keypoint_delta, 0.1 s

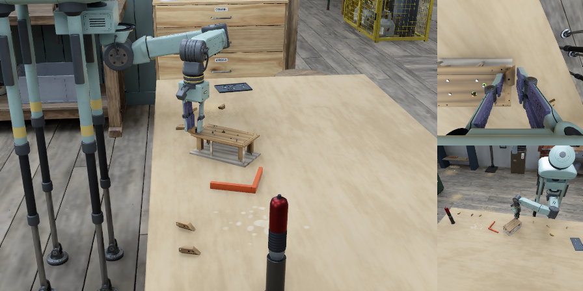R -79 667 1652, 0 100 1, -86 -1 51, 25. Base. Camera 760, 0 41 91, 100 0 0

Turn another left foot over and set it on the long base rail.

R500495500500501500500501500 B500500500
